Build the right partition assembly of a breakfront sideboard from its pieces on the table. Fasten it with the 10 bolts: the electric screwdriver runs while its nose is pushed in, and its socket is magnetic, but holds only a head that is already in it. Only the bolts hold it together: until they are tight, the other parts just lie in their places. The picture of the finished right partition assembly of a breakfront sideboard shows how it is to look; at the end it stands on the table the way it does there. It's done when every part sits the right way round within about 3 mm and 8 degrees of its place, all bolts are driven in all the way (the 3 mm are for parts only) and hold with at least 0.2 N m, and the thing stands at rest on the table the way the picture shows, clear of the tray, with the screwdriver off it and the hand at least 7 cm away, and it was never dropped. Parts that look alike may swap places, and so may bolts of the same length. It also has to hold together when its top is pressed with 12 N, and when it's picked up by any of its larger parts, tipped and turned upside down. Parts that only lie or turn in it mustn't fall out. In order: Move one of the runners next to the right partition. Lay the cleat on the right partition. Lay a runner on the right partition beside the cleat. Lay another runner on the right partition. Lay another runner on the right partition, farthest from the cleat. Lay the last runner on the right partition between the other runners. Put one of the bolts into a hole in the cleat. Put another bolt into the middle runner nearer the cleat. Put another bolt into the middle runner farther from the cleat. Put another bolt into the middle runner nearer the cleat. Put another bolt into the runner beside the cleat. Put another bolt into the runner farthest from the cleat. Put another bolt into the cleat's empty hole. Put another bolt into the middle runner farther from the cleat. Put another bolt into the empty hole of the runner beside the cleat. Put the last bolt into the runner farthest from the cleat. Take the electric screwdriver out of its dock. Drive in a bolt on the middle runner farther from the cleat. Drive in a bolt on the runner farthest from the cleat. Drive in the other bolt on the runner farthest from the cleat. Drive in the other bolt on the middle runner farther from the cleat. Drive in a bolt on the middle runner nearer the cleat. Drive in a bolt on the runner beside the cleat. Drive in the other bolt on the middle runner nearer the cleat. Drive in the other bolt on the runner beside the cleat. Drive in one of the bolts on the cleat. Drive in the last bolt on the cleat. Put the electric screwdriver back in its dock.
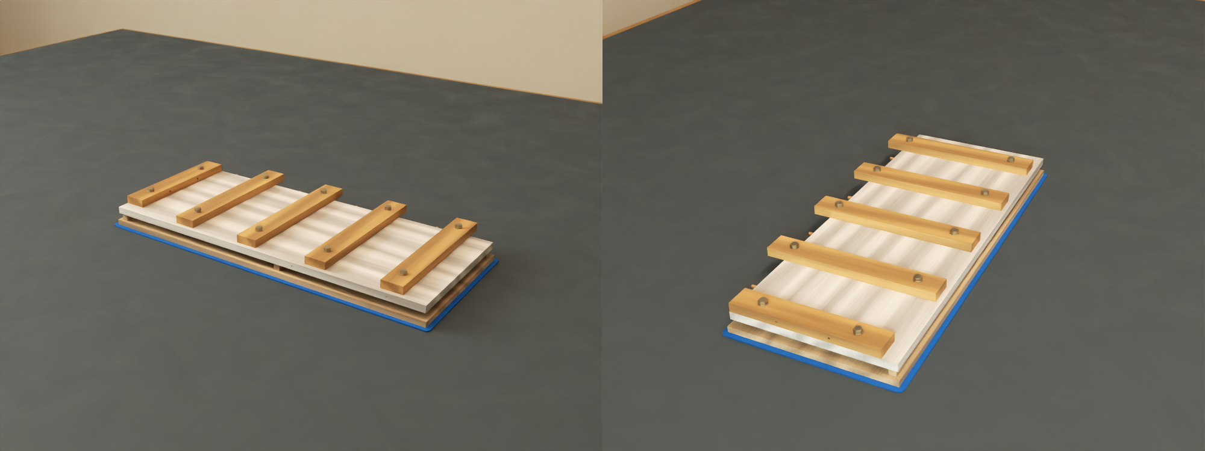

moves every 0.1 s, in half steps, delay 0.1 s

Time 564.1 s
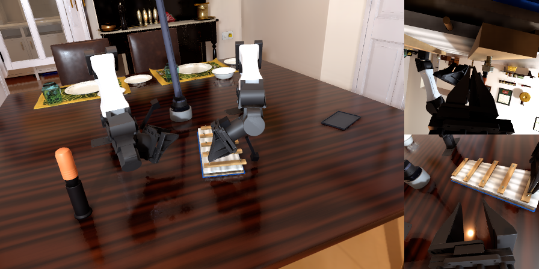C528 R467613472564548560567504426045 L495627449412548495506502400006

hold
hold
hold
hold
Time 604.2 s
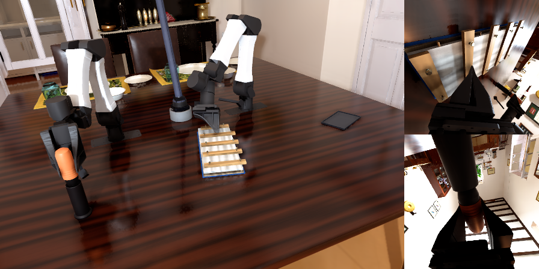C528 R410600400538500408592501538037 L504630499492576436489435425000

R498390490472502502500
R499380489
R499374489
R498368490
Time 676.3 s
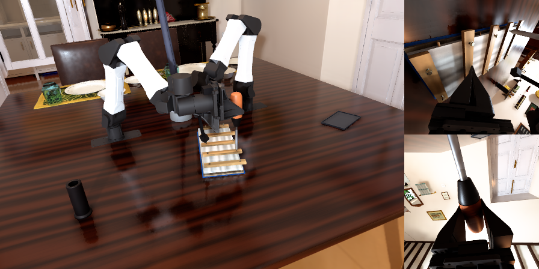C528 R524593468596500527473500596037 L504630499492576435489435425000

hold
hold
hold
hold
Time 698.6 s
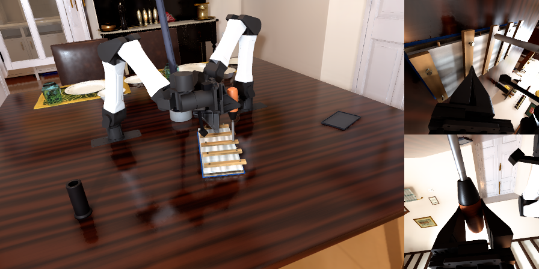C528 R522596486592500540460500592037 L504630499493576435489435425000

hold
hold
hold
hold
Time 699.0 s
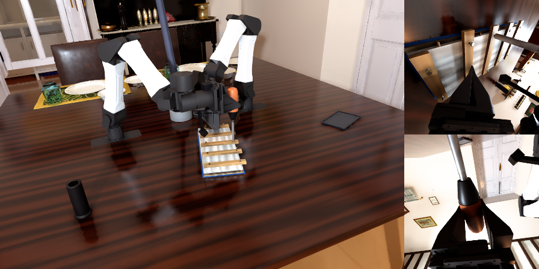C528 R522596486592500540460500592037 L504630499493576435489435425000

hold
R474618514
hold
R472618513
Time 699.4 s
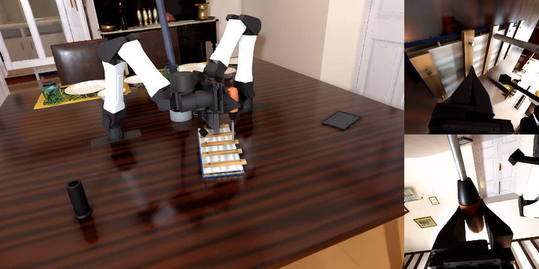C528 R522596486591500540460500591037 L504630499493576435489435425000

hold
hold
hold
hold
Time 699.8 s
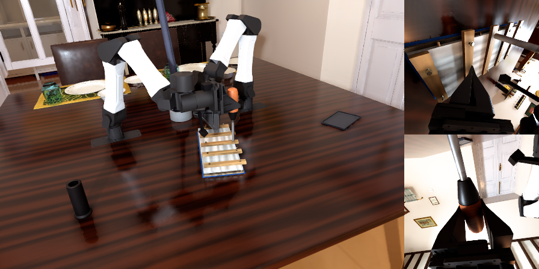C528 R522596486592500540460500592037 L504630499493576435489435425000

hold
hold
hold
R474620514
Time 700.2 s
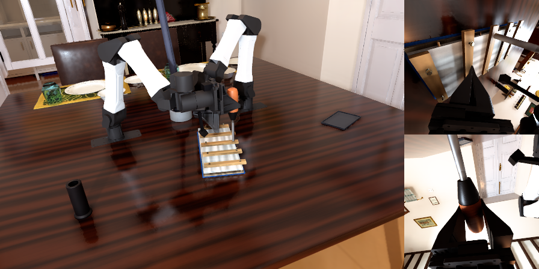C528 R522596486592500540460500592037 L504630499493576435489435425000

hold
hold
hold
hold
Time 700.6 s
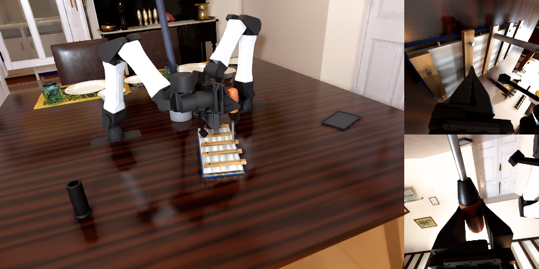C528 R522596486592500540460499592037 L504630499493576435489435425000

hold
hold
hold
hold
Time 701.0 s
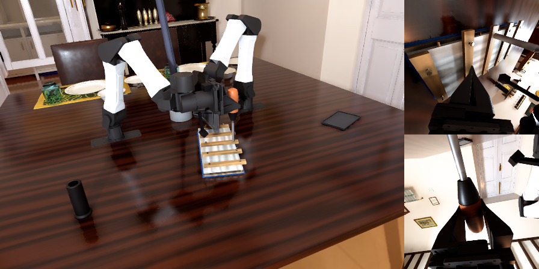C528 R522596486591500540460500591037 L504630499493576435489435425000

hold
hold
hold
hold
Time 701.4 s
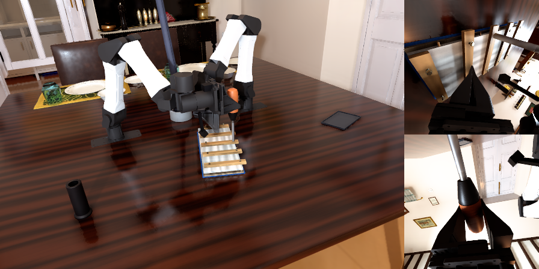C528 R522596486591500541459500591037 L504630499493576435489435425000

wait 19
R472614513
R482582508519500530500
R492542503511500515500
R499500499501502501500
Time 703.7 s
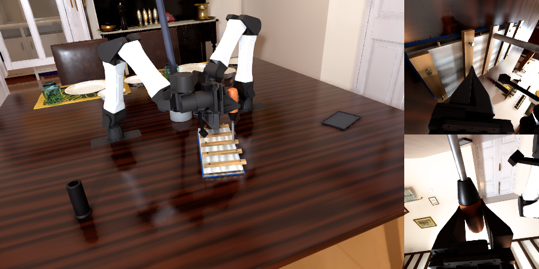C528 R522596486591499541459500591037 L504630499493576435489435425000

R505460497494502489500
R505430494487502478500
R507400493481502470500
R505382494479502466500
R505370497478502462500
R503360497
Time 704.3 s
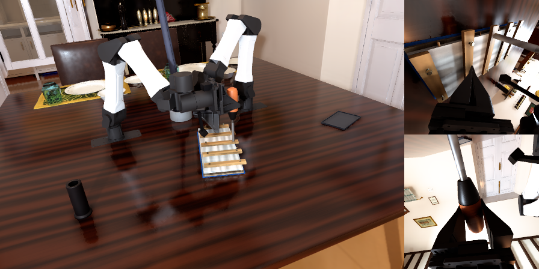C528 R522594486591498540460501591037 L504630499493576435489435425000

R501358496478502462500
R502378510482498469500
R501408523489496479500
R500440540495492488500
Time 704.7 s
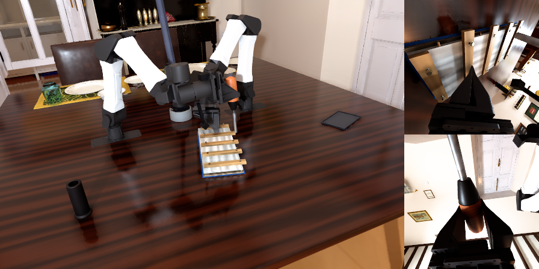C528 R522583487591493541459508591037 L504630499493576435489435425000

R499460552497492492500
R495466560495492490500
R491468561494490489500
R496476553492490488500
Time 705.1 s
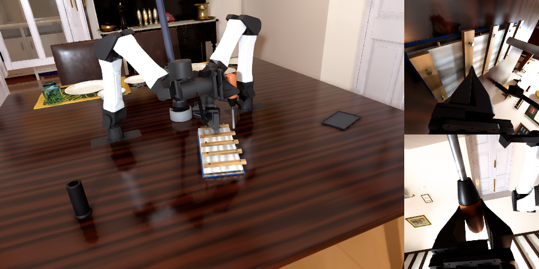C528 R522586496589496546454502589037 L504630499493576435489435425000

R501484538491492486500
R503484524492496485500
R505482510
R506478502
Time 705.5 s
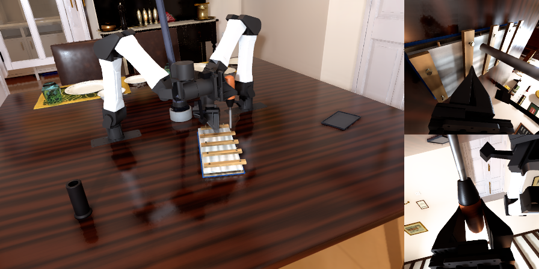C528 R521590503586498551449501586037 L504630499493576435489435425000

R507476501
hold
hold
hold
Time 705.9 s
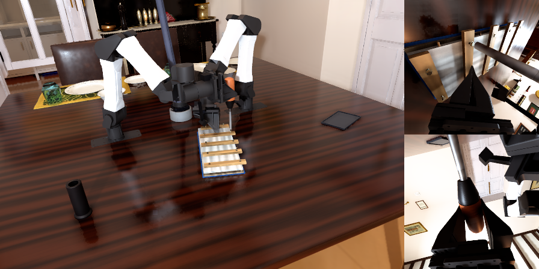C528 R521591504586498551449501586037 L504630499493576435489435425000

hold
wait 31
R508464497
R508466494
R510466495
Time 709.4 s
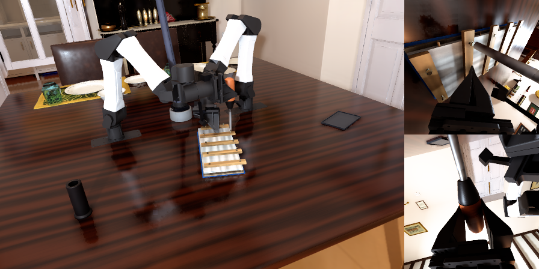C528 R521592503586498551449500586037 L504630499493576435489435425000

R511466496490500484500
R510466495
R510466495
R507480495497502492500
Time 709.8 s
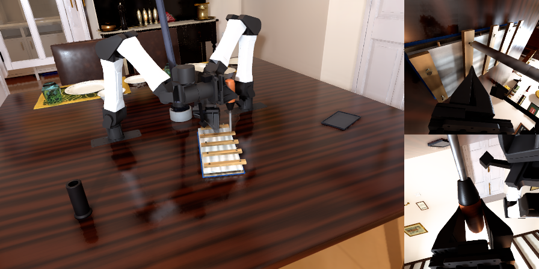C528 R521593503586499551449501586037 L504630499493576435489435425000

R503504503501500501500
R500512500502500504500
R500512500502500504500
hold
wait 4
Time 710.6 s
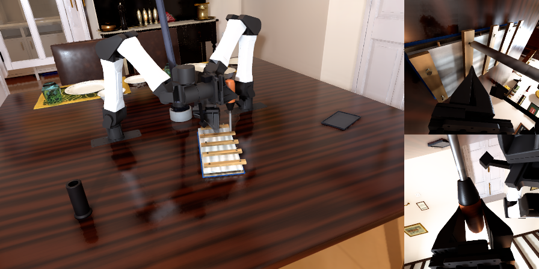C528 R521593503586499551449500586037 L504630499493576435489435425000

hold
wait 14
R501502499500500500500
R501488496497498495500
R501486499
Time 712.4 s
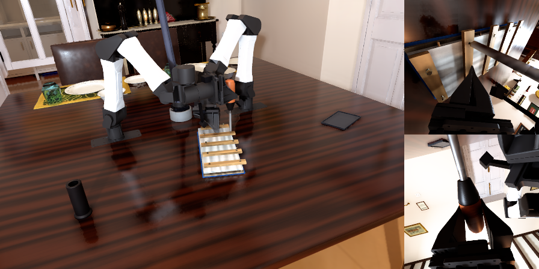C528 R521593503586499551449500586037 L504630499493576435489435425000

R500488500497496495500
hold
R500488500498496496500
R500496500499498499500
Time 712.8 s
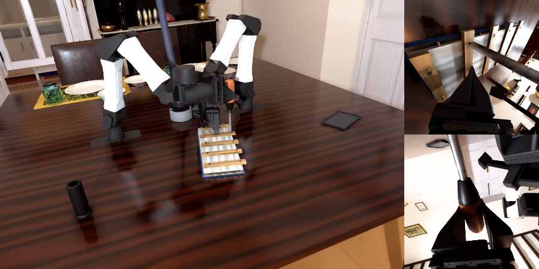C528 R521593503585499552448500585037 L504630499493576435489435425000

R499508501502498504500
R499512499
R497510500502498504500
hold
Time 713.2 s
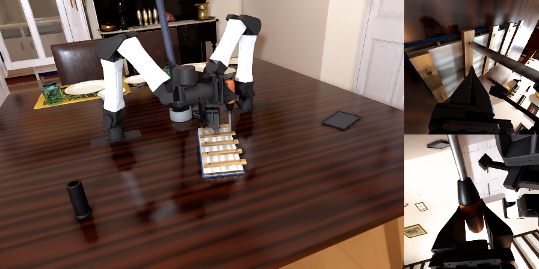C528 R521594503585500552448500585037 L504630499493576435489435425000

hold
hold
hold
hold
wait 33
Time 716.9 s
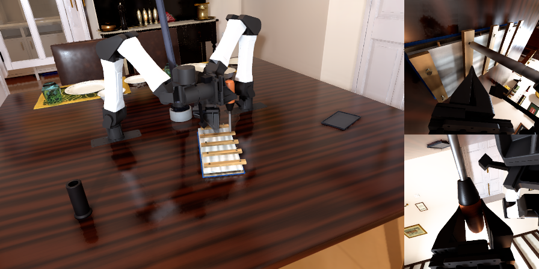C528 R521594503585500552448500585037 L504630499493576435489435425000

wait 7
R497510500503500505500
R496524502505500510500
R493544502507500517500
R487562502509500524500
R483578504513500530500
R479596508516500536500
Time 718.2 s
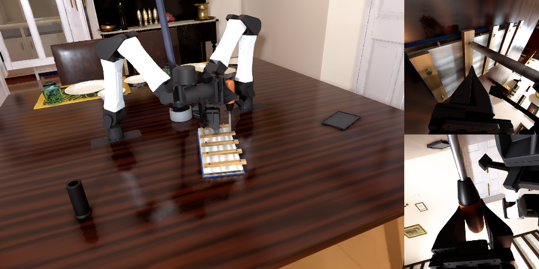C528 R521594503585500552448500585037 L504630499493576435489435425000

R475612510520500541500
R472612510520500541500
R472612510
hold
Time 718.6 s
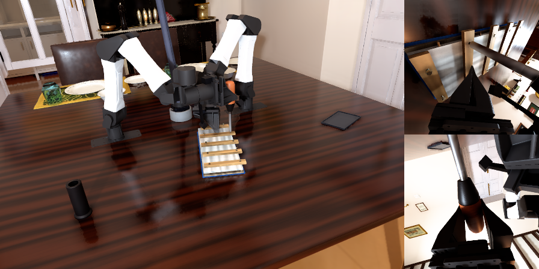C528 R521595504585500552448499585037 L504630499493576435489435425000

hold
hold
hold
hold
